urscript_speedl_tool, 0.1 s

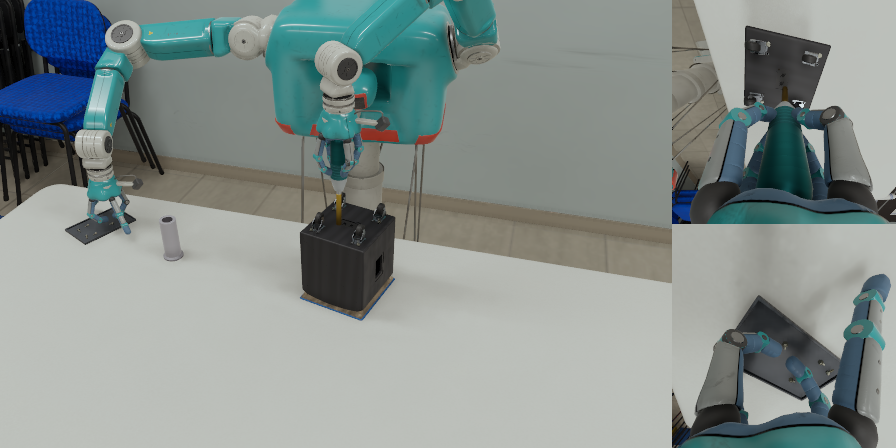R -586 915 1429, -1 100 -1, -73 -1 -68, 11, tips 0 -13 111, 92 0 112, 0 12 111, -93 0 111. L 0 628 1166, 0 100 -1, 45 -1 -90, 26, tips 0 20 122, 20 0 122, 0 -20 122, -21 0 122. Base. Camera 1693, -1 55 84, 100 1 0

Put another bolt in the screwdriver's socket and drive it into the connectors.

speedl(in_tool([-0.006, -0.003, 0.024, 0.00, 0.00, 0.00]), a=5) # right
rq_move(231) # right
set_thumb([0.000, 0.000, 0.000]) # right
set_index([0.000, 0.000, 0.000]) # right
set_middle([0.000, 0.000, 0.000]) # right
set_ring([0.000, 0.000, 0.000]) # right
speedl(in_tool([-0.006, -0.005, 0.006, 0.00, 0.00, 0.00]), a=5) # left
rq_move(232) # left
set_thumb([0.000, 0.000, 0.010]) # left
set_index([0.000, 0.000, 0.000]) # left
set_middle([0.000, 0.000, 0.000]) # left
set_ring([0.000, 0.000, 0.009]) # left
set_base([0.000, 0.000, 0.00])
